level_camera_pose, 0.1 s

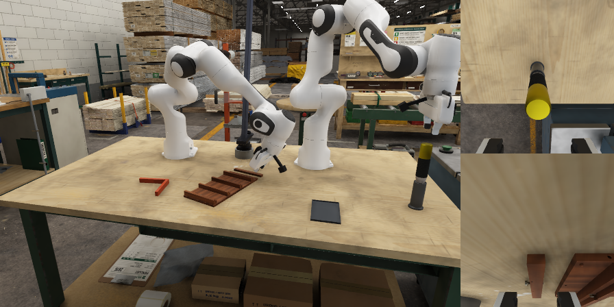R 123 495 1302, -38 89 27, -58 0 -81, 35. L 652 248 991, -1 100 0, 25 0 97, 60. Camera 538, -1 31 95, 100 2 0
R531624575462589527442500419035 L663562498499600500525500597060

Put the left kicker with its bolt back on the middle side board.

R531628575462589527442500419035
